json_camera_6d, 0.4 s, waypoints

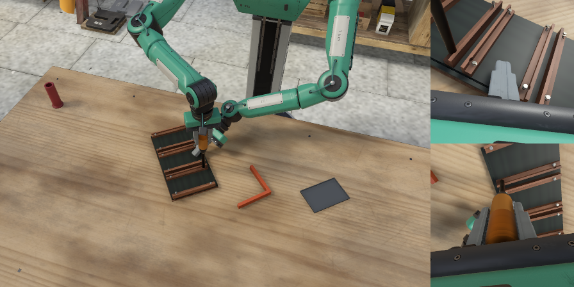R -42 -14 1224, -1 64 77, -97 17 -15, 33. L -73 35 1387, -66 75 4, -64 -59 49, 0. Base. Camera 1122, 0 -64 -77
{"right": {"position": [-0.042, -0.014, 1.224], "rotation": [0.226, 0.753, -0.618, -0.974, 0.169, -0.150], "gripper": 0.033}, "left": {"position": [-0.073, 0.035, 1.387], "rotation": [-0.388, -0.295, -0.873, -0.644, -0.590, 0.486], "gripper": 0.000}, "base": [0.000, 0.000, 0.000]}

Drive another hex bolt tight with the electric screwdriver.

{"right": {"position": [-0.041, -0.010, 1.229], "rotation": [0.224, 0.748, -0.624, -0.975, 0.172, -0.144], "gripper": 0.023}, "left": {"position": [-0.072, 0.042, 1.395], "rotation": [-0.404, -0.277, -0.872, -0.645, -0.589, 0.486], "gripper": 0.003}, "base": [0.000, 0.000, 0.000]}
